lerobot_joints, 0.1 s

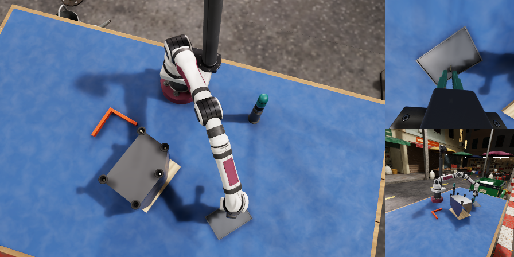R joints -36 63 60 -18 66 9, 431 314 29, 1 0 -100, 17 -99 0, 12. Camera 560 228 1307, -29 -10 -95, -29 96 -1
{"j1.pos": -36.1, "j2.pos": 62.9, "j3.pos": 60.2, "j4.pos": -18.3, "j5.pos": 66.5, "j6.pos": 8.6, "grip.pos": 15}

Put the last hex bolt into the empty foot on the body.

{"j1.pos": -35.8, "j2.pos": 63.8, "j3.pos": 59.5, "j4.pos": -18.2, "j5.pos": 66.3, "j6.pos": 8.4, "grip.pos": 15}
